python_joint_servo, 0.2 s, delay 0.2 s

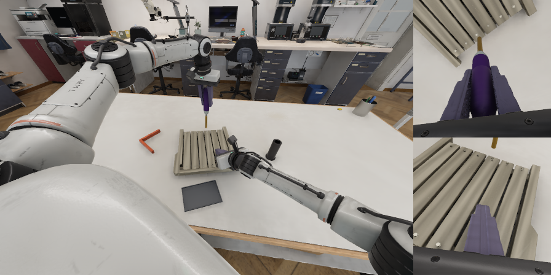R joints 72 -11 -106 61 43 -21 -136, 525 288 804, 40 71 -57, 87 -49 0, 0. L joints 106 45 -108 54 98 -78 24, 633 443 969, 22 6 -97, -27 96 0, 30. Torso joints 330. Base. Head 38 42. Camera 135 51 1306, 58 46 -67, 62 -78 0
right.servo_j([1.249, -0.189, -1.846, 1.058, 0.749, -0.361, -2.382])
right.gripper.move(0.000)
left.servo_j([1.846, 0.786, -1.892, 0.946, 1.708, -1.369, 0.410])
left.gripper.move(0.030)
torso.move(0.330)
base.move(0.000, 0.000, 0.000)
head.move(0.670, 0.736)

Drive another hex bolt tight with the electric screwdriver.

right.servo_j([1.252, -0.199, -1.866, 1.040, 0.783, -0.362, -2.395])
right.gripper.move(0.001)
left.servo_j([1.836, 0.756, -1.885, 0.907, 1.712, -1.371, 0.401])
left.gripper.move(0.020)
head.move(0.673, 0.736)
